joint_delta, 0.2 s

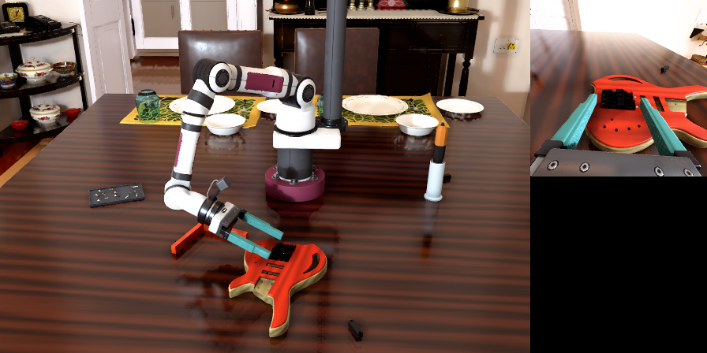R joints 41 66 95 32 93 -10, 371 -49 805, 27 90 -35, 96 -29 -1, 74. Camera 1430 4 1467, -90 -6 -42, -6 100 -1

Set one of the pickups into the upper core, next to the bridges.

R471450520526468575460
